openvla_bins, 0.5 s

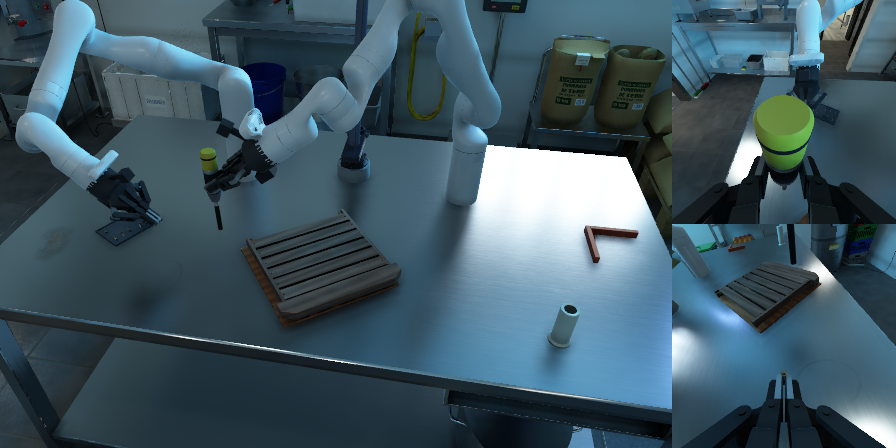R -449 -19 1309, 75 60 29, -31 70 -65, 2. L -249 -93 1143, -80 42 42, 10 -60 79, 31. Camera 914, 0 -79 -61

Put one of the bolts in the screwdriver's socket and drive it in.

180 145 102 98 156 77 0 128 128 128 128 128 128 1
